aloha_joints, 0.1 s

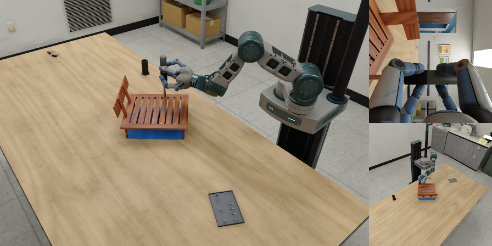R joints -45 95 53 103 50 -56 89, 436 -453 987, 25 -97 0, -68 -18 71, 42, tips 0 -31 156, 31 0 157, 0 30 157, -30 0 156. Torso joints 572. Base. Camera 1289 658 1746, -52 -60 -61, -75 66 0
[-0.782, 1.652, 0.932, 1.800, 0.877, -0.974, 1.562, 0.26, 0.000, -0.031, 0.156, 0.031, 0.000, 0.157, 0.000, 0.030, 0.157, -0.030, 0.000, 0.156, 0.572, 0.000, 0.000, 0.000]

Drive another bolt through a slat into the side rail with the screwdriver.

[-0.783, 1.651, 0.942, 1.795, 0.876, -0.971, 1.568, 0.17, 0.001, -0.013, 0.149, -0.011, 0.009, 0.131, 0.010, -0.012, 0.129, -0.001, 0.011, 0.141, 0.572, 0.000, 0.000, 0.000]
